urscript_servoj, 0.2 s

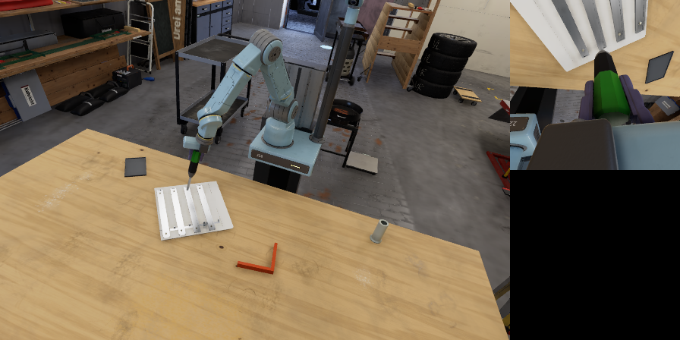R joints 10 34 -21 119 -1 26 -70, 455 -233 957, 2 -19 -98, 51 -84 18, 33. Torso joints 575. Base. Camera 1406 258 1691, -79 -20 -58, -33 93 12
servoj([0.1748, 0.5858, -0.3740, 2.0830, -0.0159, 0.4592, -1.2242])
rq_move(140)
set_torso([0.575])
set_base([0.000, 0.000, 0.0000])

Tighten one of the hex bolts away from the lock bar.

servoj([0.2638, 0.5845, -0.3136, 2.0351, -0.0144, 0.5428, -1.3059])
rq_move(254)
set_base([0.000, 0.000, 0.0001])
